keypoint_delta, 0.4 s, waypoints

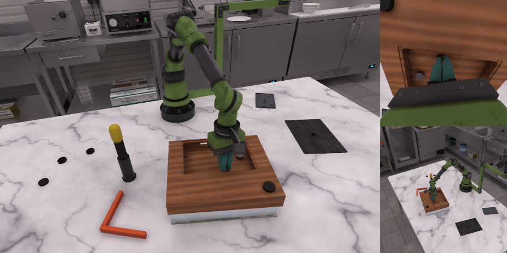R 78 495 481, -1 100 -4, -92 -2 -38, 6. Camera 592, -3 58 81, 100 5 0

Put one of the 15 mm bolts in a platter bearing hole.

R502504504491500492499499496
